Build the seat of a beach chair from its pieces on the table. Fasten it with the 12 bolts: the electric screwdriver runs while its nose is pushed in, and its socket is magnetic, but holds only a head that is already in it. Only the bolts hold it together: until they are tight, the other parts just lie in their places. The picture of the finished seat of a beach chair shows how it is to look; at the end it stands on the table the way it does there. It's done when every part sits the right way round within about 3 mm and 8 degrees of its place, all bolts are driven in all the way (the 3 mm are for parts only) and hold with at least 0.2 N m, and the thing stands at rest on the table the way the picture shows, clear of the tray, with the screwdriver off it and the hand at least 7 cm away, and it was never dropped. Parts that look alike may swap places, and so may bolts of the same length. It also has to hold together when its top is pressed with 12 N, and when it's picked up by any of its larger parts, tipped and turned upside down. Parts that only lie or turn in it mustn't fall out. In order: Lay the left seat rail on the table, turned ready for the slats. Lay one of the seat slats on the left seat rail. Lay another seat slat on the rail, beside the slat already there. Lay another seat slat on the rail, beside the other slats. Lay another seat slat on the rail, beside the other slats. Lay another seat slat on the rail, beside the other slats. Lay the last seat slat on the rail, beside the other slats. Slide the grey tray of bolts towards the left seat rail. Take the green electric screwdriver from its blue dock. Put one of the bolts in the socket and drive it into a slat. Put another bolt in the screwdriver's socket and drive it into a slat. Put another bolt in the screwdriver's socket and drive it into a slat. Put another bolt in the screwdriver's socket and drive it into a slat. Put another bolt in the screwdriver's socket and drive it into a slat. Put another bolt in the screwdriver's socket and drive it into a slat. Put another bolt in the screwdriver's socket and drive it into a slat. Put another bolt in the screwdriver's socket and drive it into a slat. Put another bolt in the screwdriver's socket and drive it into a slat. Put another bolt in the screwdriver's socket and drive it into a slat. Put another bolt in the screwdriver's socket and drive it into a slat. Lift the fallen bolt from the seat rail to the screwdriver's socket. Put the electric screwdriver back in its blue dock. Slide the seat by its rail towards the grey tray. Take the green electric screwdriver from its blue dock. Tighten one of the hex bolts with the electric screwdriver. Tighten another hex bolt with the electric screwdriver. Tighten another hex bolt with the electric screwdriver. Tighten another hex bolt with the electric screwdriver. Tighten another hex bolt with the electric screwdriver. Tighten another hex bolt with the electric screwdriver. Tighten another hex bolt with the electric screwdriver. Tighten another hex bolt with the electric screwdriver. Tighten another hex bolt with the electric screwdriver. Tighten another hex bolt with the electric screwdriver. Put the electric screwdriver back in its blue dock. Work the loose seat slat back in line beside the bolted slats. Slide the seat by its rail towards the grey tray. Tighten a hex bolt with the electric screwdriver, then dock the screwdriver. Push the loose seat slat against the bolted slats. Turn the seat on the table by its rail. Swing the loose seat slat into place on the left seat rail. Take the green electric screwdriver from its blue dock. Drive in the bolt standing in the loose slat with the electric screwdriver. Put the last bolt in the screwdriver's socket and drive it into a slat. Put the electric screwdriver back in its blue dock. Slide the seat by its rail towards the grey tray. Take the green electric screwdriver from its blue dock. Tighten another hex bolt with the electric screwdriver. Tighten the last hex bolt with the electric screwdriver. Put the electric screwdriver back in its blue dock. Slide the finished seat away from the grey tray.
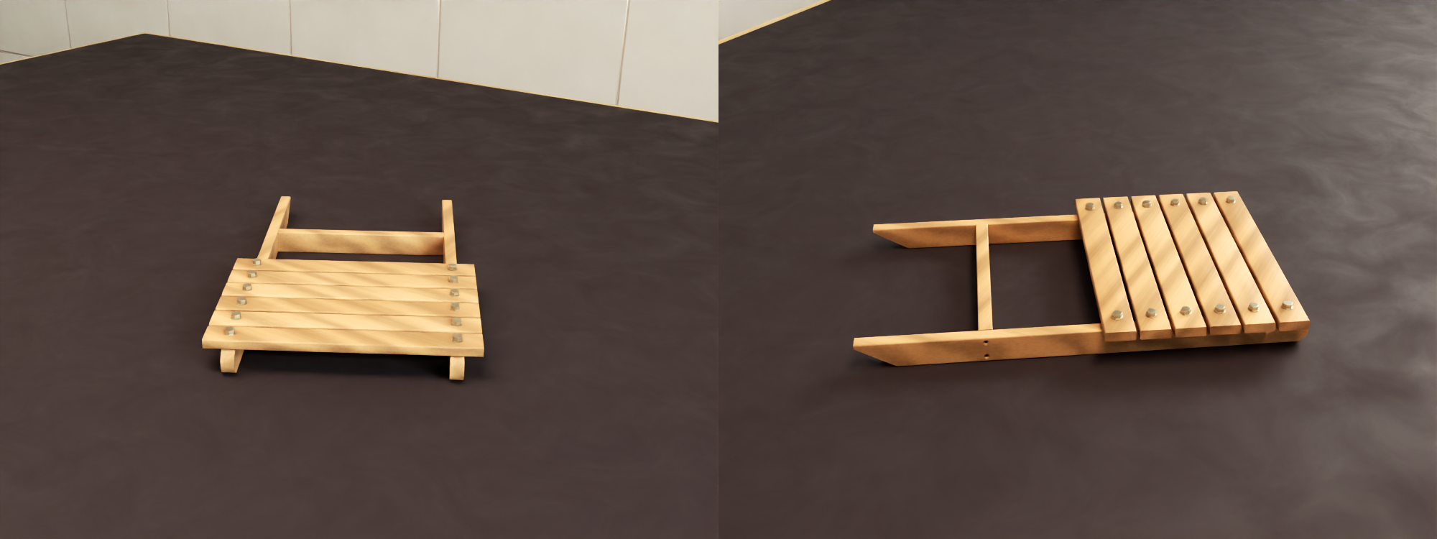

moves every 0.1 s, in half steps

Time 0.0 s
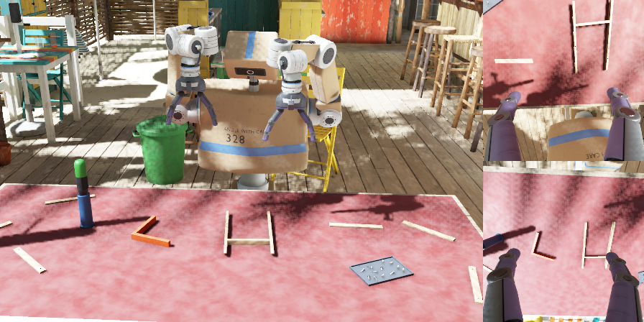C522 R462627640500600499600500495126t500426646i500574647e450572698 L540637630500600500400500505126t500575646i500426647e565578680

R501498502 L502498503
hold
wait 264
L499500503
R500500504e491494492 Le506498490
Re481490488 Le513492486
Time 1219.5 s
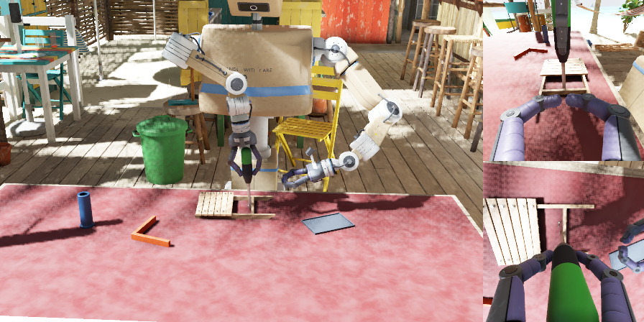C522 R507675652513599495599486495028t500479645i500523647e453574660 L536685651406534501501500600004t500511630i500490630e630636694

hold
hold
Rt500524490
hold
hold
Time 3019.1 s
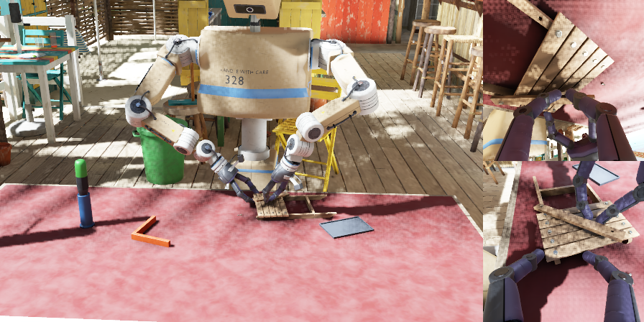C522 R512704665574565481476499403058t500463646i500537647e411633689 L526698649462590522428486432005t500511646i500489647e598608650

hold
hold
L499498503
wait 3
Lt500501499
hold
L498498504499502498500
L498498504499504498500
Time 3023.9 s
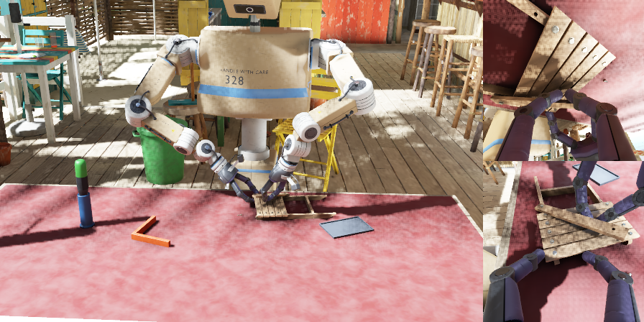C522 R512704665574565481476499403056t500463646i500536647e411633689 L525699650464590524424486436004t500511646i500490646e595608649

Lt500501501i500498501
hold
Rt500501500
Li500499500
Rt500501500
Rt500501500
Rt500500499
Rt500500499
Rt500500499
Rt500500501
Rt500500501
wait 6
Ri500500501
hold
hold
hold
hold
hold
Ri500500499
hold
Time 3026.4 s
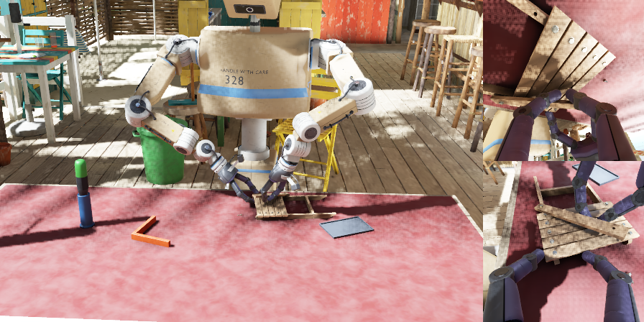C522 R512703665574565481476499403057t500463646i500536647e411633689 L525699650464590524424486436005t500511646i500489647e595608649

hold
hold
hold
hold
hold
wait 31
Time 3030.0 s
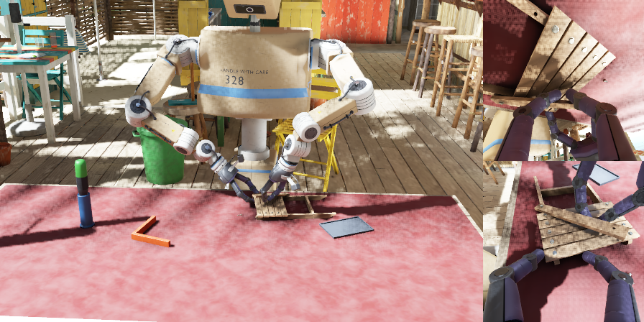C522 R512704665574565481476499403057t500463646i500537646e411633689 L525699650464590524424486436005t500511646i500489647e595608649

hold
hold
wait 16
L501496502500498500500
L502496499500494500500
L505496497500492500500
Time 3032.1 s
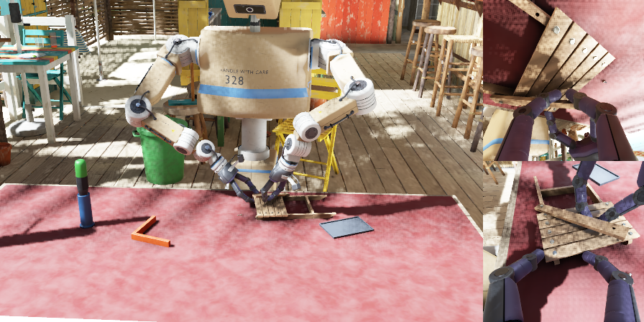C522 R512704665574565481476499403057t500463646i500537646e411633689 L525698649463590523426487434005t500511646i500489647e596608649

L506496499500492500500
L506494499500494500500
L503490501
L503488501498498501500
L501486502
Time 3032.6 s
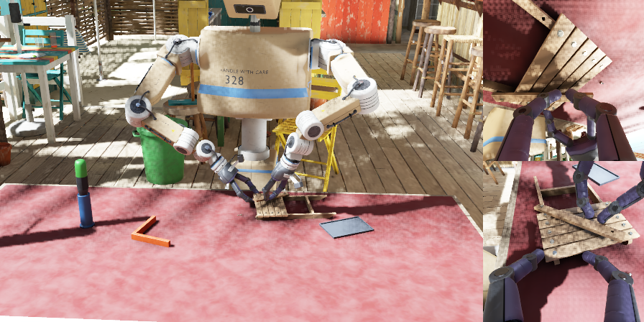C522 R512704665574565481476499403057t500463646i500537646e411633689 L526697649462590521429486431005t500511646i500489647e598607649

L501486502500500500500
L499486503e494486494
L498486504500504500500
L496490505500506500500
L496494505500506500500
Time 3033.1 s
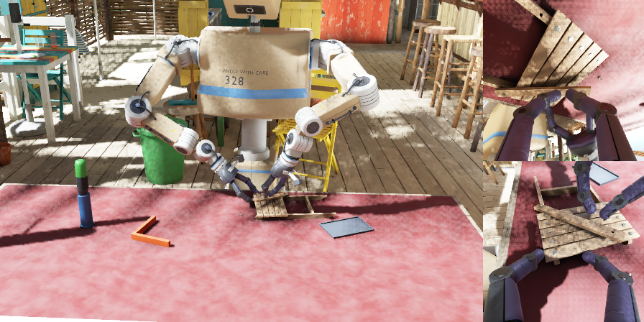C522 R512704665574565481476499403057t500463646i500537646e411633689 L525694649462590522427486433005t500511646i500489647e598605649

L497498506500506500500
L499500505500506500500
L498504504
L499504503
L499504503
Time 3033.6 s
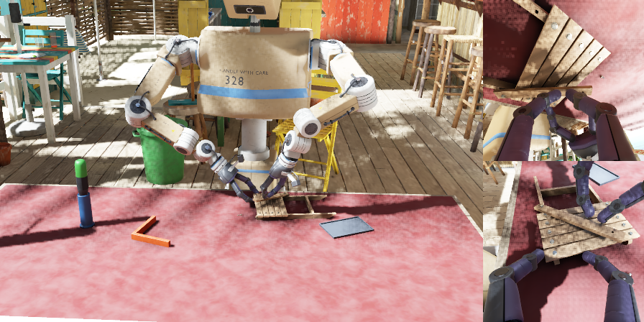C522 R512704665574565481476499403057t500463646i500537646e411633689 L525695650463590524425486436005t500511646i500489647e596605648

L501504502
L501504502
L501504502
L501504502
hold
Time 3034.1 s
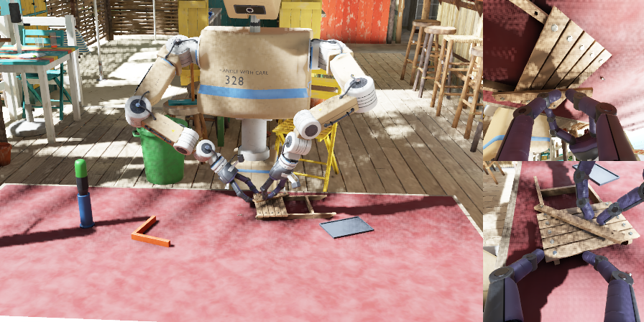C522 R512704665574565481476499403057t500463646i500537646e411633689 L525696650463590524425486436005t500511646i500489647e596606649

Lt500501500
hold
hold
hold
hold
hold
hold
hold
Lt500502501
hold
hold
hold
hold
hold
hold
Lt500502501
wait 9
Lt500502502
hold
hold
hold
Lt500503501
hold
Lt500503500
hold
hold
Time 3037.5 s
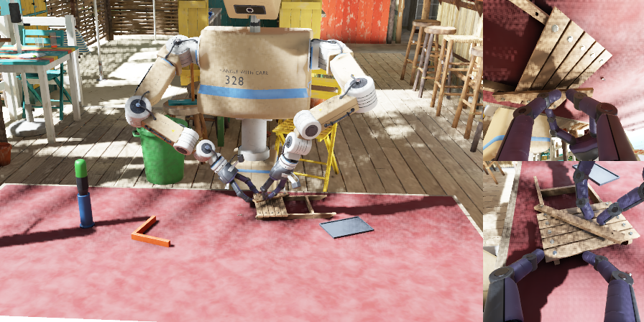C522 R512704665574565481476499403058t500463646i500537647e411633689 L525697650463590524425486436006t500511646i500489647e596606649

Ri500500501
hold
hold
hold
Ri500500499
hold
hold
hold
Lt500502502
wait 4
Lt500503501
hold
hold
Lt500503500
hold
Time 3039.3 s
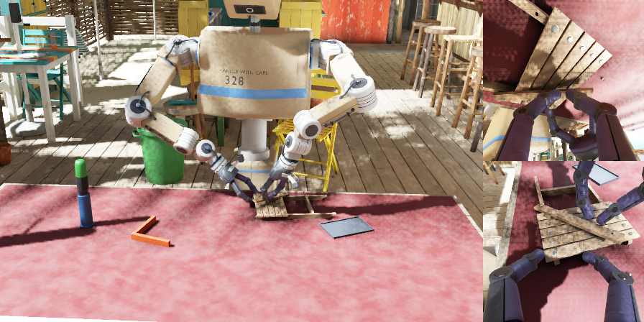C522 R512704665574565481476499403058t500463646i500537646e411633689 L525697650463590524425486436006t500511646i500489647e596606649

hold
hold
hold
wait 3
Lt500502502
hold
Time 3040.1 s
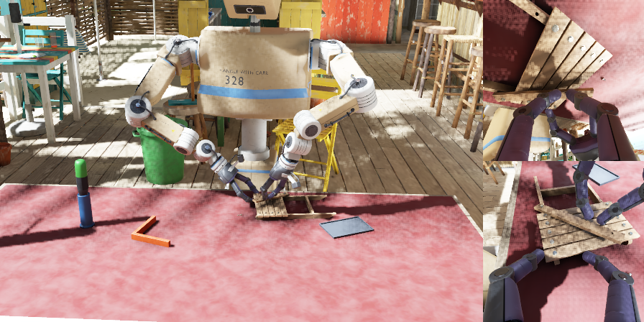C522 R512704665574565481476499403058t500463646i500537646e411633689 L525697650463590524425486436006t500512646i500489647e596606649

hold
Lt500502501
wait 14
L499498503
L501498502500498500500t500502500
L503498501500494500500
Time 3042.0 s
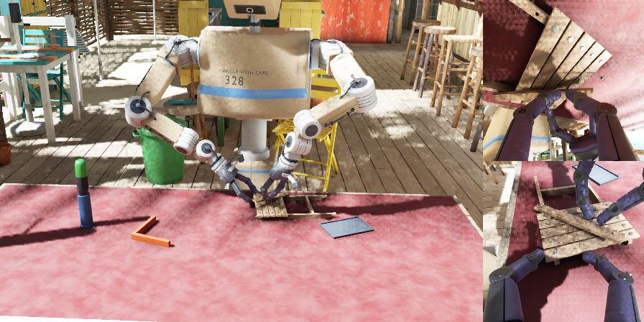C522 R512704665574565481476499403057t500463646i500537646e411633689 L525696650463590524425486435006t500511646i500489647e597606649

L504500500500494500500
L504500500500496500500
L503502501
L499502503500498500500
L499502503
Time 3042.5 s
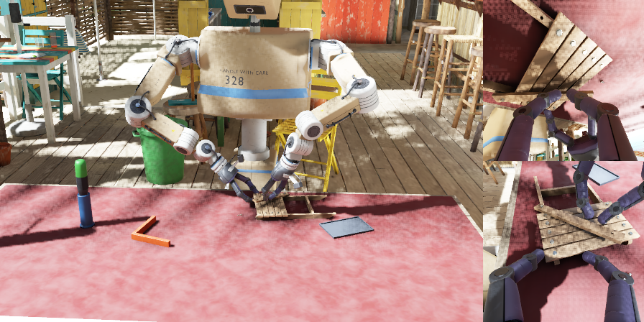C522 R512704665574565481476499403057t500463646i500537646e411633689 L526697649462590522428486433007t500513646i500489647e598607649

L498502504500502500500t500500501
L498502504
L496502505499504498500t500500501
Ri500500501 L497504506499506498500
L496504509500506500500
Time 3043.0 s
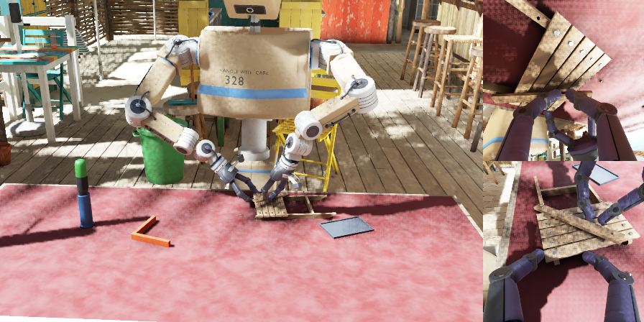C522 R512704665574565481476499403057t500463646i500537646e411633689 L525697649462590522426486434005t500511646i500489647e597606649

L494504510502506499500
L494504510502506499500
L495504512
hold
hold
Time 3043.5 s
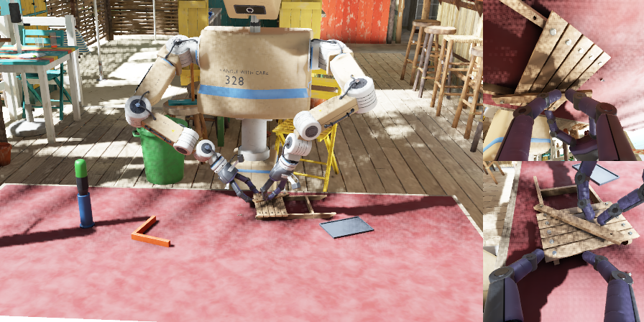C522 R512704665574565481476499403058t500463646i500537647e411633689 L525697649463590523424485436004t500510646i500489646e596606649

hold
Lt500503501
hold
Rt500501500
Lt500503502
Ri500499500
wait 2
Rt500501499
hold
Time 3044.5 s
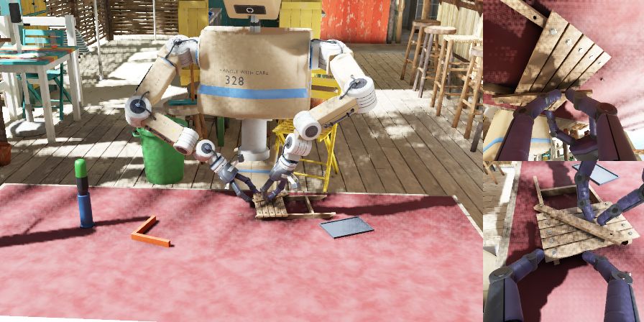C522 R512704665574565481476499403057t500463646i500537647e411633689 L525697649463590523424485436005t500511646i500490646e596606649

Ri500499499 Lt500504502
Rt500501500
hold
Ri500499500
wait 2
Lt500504502
Rt500501501 L496504509
hold
Ri500499501 Lt500505502
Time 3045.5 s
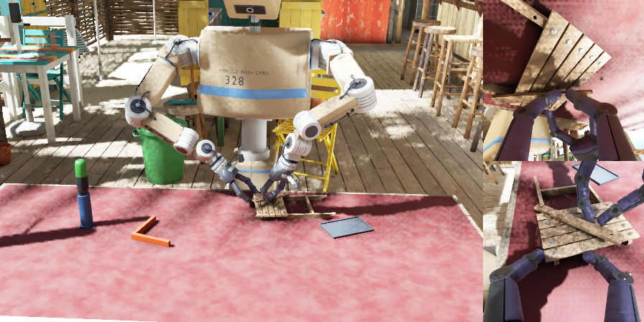C522 R512704665574565481476499403057t500463647i500537646e411633689 L525697649463590523424485436005t500511646i500490646e596606649

hold
hold
hold
Rt500501499i500499500
hold
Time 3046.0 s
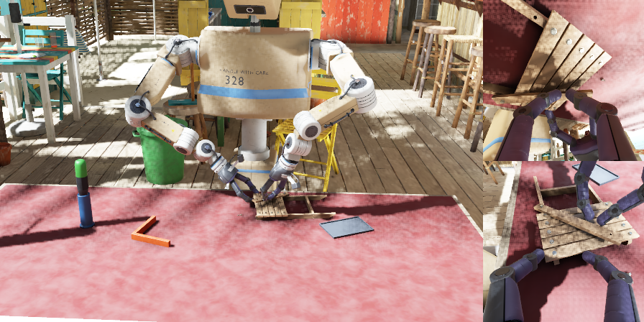C522 R512703665574565481476499403057t500463646i500536647e411633689 L525697649463590524424486436005t500511646i500490646e596606649

Lt500505503
hold
hold
hold
hold
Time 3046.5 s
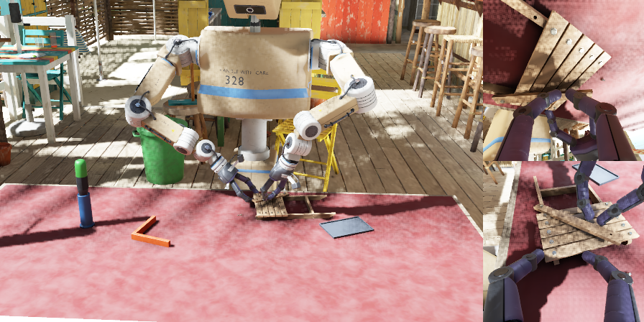C522 R512703665574565481476499403057t500463646i500536647e411633689 L525697649463590524424485436005t500511646i500490646e596606649

hold
hold
Rt500502500
Lt500506502
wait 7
Lt500505502
hold
hold
hold
hold
hold
Ri500499499 Lt500505502
hold
hold
Ri500499500
hold
hold
hold
hold
hold
Ri500498501
Rt500501501
hold
Rt500501500
hold
Ri500499500
Lt500504502
hold
hold
hold
hold
hold
Rt500502499
hold
hold
hold
hold
hold
hold
Rt500502500i500499500 L496504509
Ri500500499 L494504510502504499500
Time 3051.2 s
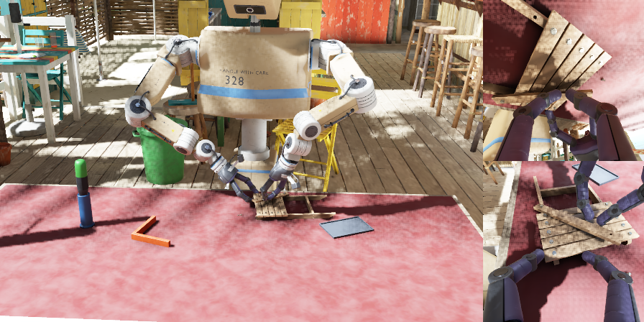C522 R512703665574565481476499403057t500463646i500536647e411633689 L525697649463590524424486436005t500511646i500490646e596606649

Ri500500499 L493504511502508499500
Ri500499500 L491504512502508499500
Ri500500501 L490504515500508500500
L490504515500508500500t500505503
Rt500502501 L490504515
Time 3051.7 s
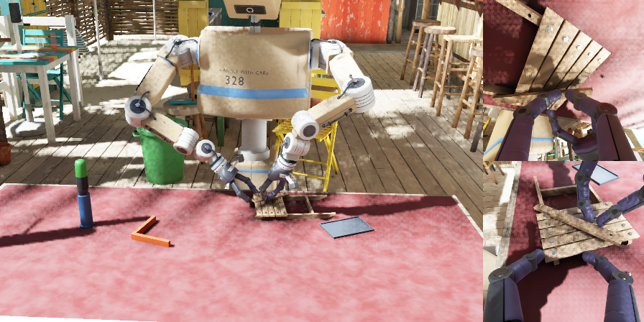C522 R512703665573565481476499403057t500463646i500537646e411633689 L524697650464590525421485440004t500510645i500490646e594606648

L492506514502504499500
L494506513
Lt500507503
hold
Rt500501499 Lt500508503
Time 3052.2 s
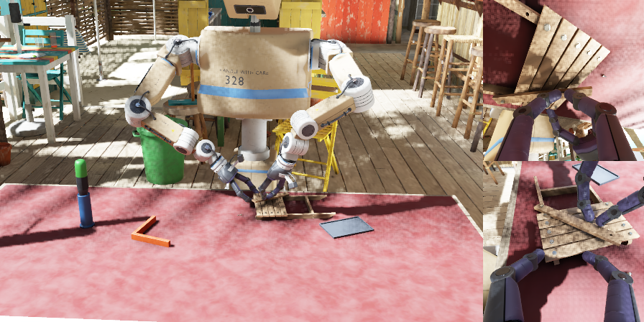C522 R512703665574565481476499403057t500463647i500537647e411633689 L524697650465590525421485441003t500509645i500490646e594606648

hold
hold
Lt500508503
Lt500508504
Lt500509504
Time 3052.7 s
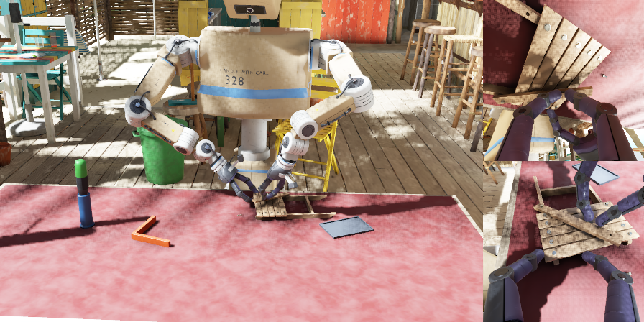C522 R512703665573565481476499403057t500463646i500536647e411633689 L524697650465590525421485441004t500510645i500490646e594606648

hold
hold
Rt500502500
hold
hold
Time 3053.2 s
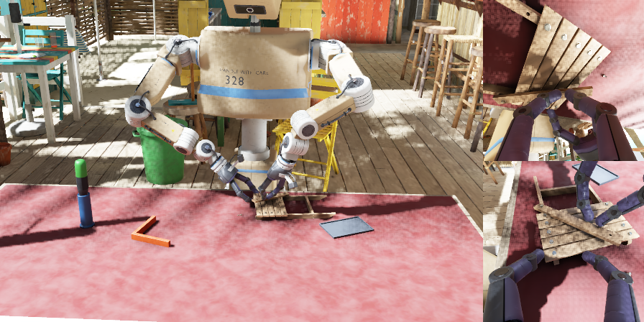C522 R512703665573565481476499403057t500463646i500536647e411633689 L524697650465590525421485441004t500510645i500490646e594606648

hold
hold
Lt500510504
hold
hold
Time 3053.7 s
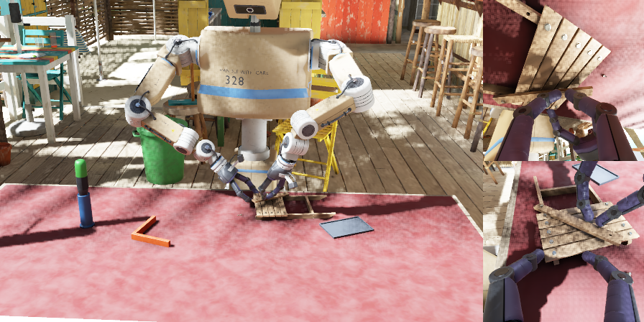C522 R512703665573565481476499403057t500463646i500536647e411633689 L524697650465590525421485441004t500510645i500490646e594606648

hold
hold
hold
hold
hold
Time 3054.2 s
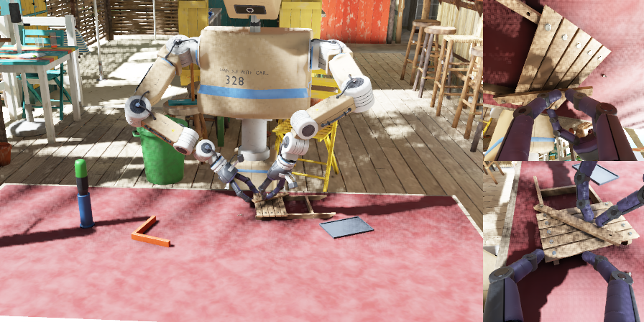C522 R512703665573565481476499403057t500463646i500536647e411633689 L524697650465590525421485441004t500510646i500490646e594606648

hold
Lt500510504
hold
hold
hold
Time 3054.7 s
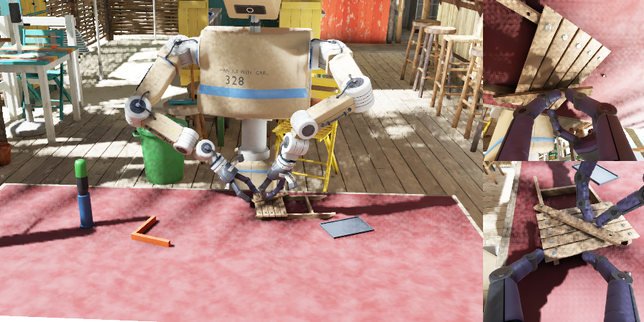C522 R512703665573565481476499403057t500463646i500536647e411633689 L524697650465590525421485441004t500510646i500490646e594606648

Ri500501500 L493506511502504499500
L491506512502506499500
L489506513503506501500
L488506516503506501500t500511504
L488506516502508499500
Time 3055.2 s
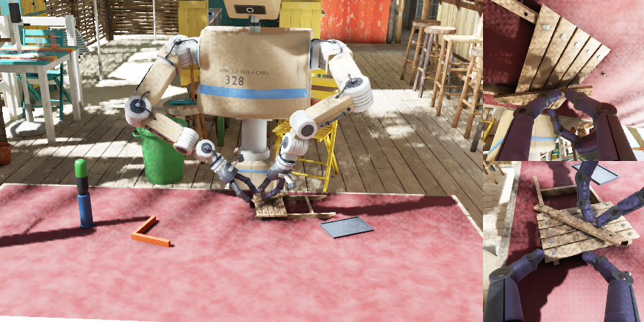C522 R512704665573565481476499403057t500463646i500536646e411633689 L524697650465590526419486443004t500510645i500490646e593605648

L488506516502508499500
L488508516
hold
hold
hold
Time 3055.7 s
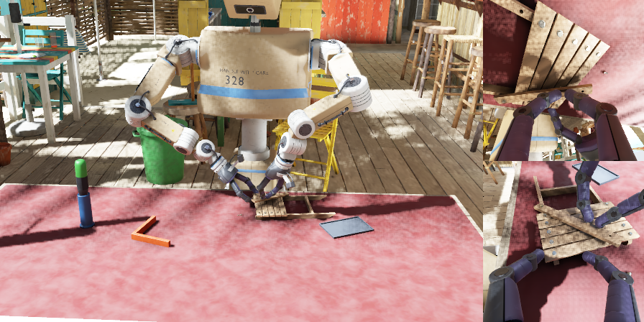C522 R512704665573565481476499403057t500463646i500537646e411633689 L523697651467590527418486445004t500510645i500490646e591605648

Lt500512504
hold
Ri500501501
hold
hold
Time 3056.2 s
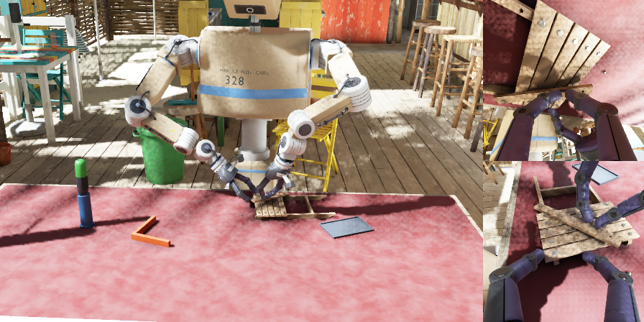C522 R512703665573565481476499403057t500463646i500537647e411633689 L523697651467590527418486445004t500510645i500490646e591605648

hold
Lt500512505
hold
hold
L494506510
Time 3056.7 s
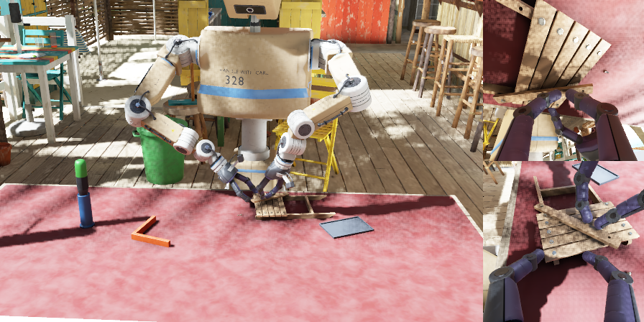C522 R512703665573565481476499403057t500463646i500537647e411633689 L523697651467590527417486445005t500511645i500490646e591605648

Lt500511504
Ri500500501
Lt500510504
Rt500502499
Lt500509504
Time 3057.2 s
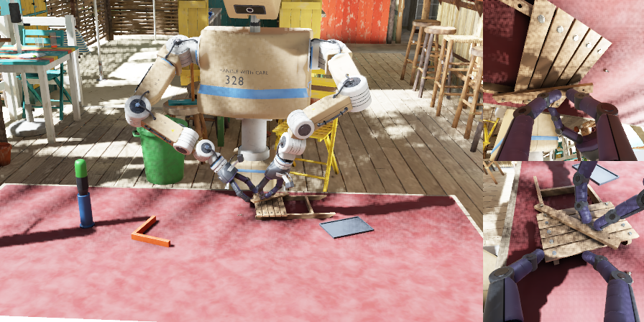C522 R512703665573565481476499403057t500463646i500536647e411633689 L523697652466590528417486445006t500512646i500490646e591605648

hold
Rt500502500
Ri500501500
Lt500508503
hold
hold
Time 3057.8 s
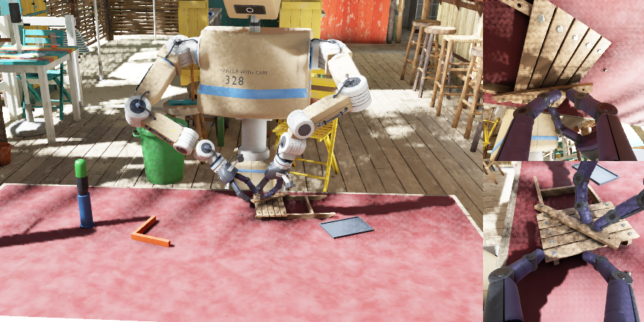C522 R512703665573565481476499403057t500463646i500537647e411633689 L522697652466590528417486446006t500512646i500490646e591605648

Lt500507503
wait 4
Rt500502501
hold
Lt500506502
hold
hold
Rt500502499i500500499
hold
Rt500501499
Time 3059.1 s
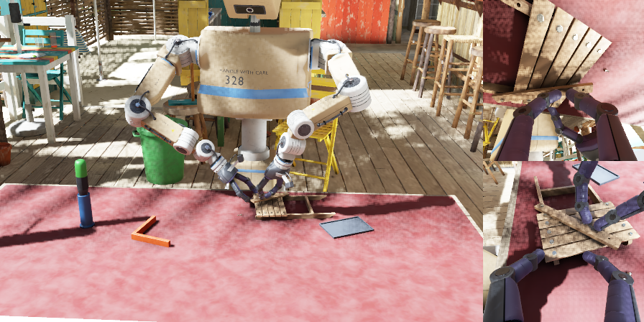C522 R512704665574565481476499403057t500463646i500537646e411633689 L522697652466590528417486446005t500512646i500490646e591605648

Ri500499500
hold
Ri500499501 Lt500505503i500499501
hold
hold
Lt500505502
Rt500502500
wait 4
